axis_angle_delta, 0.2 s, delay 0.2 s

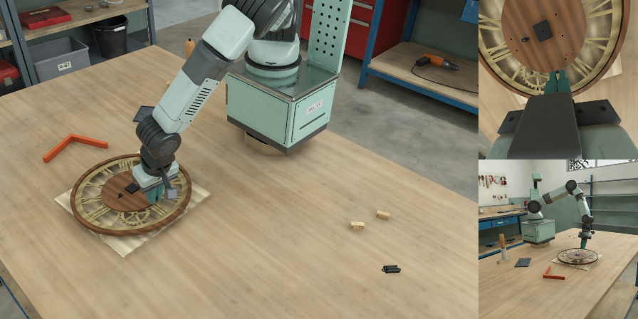R 470 9 64, -3 -28 -96, -99 10 0, 6. Camera 889 698 791, -57 -54 -62, -70 71 2

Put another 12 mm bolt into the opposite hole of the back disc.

position: 0.0 0.0 -0.2; rotation: 0.52 -0.77 0.37 0.2; gripper: 0.0
